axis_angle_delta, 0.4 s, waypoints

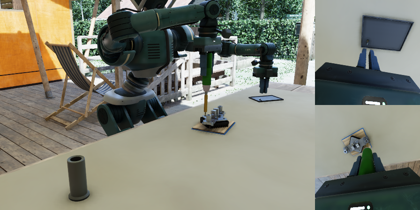R 452 -134 222, 1 -1 -100, 1 -100 1, 32. L 444 416 58, 0 0 -100, 63 78 0, 9. Base. Camera 1005 -1003 379, -65 71 -26, 74 67 -1

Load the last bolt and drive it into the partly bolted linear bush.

right position: 0.0 0.1 -0.2; gripper: 0.0
left position: -0.3 0.0 -0.6; rotation: 0.00 0.00 -1.00 0.5; gripper: 1.0
base: 0.0 0.0 0.0
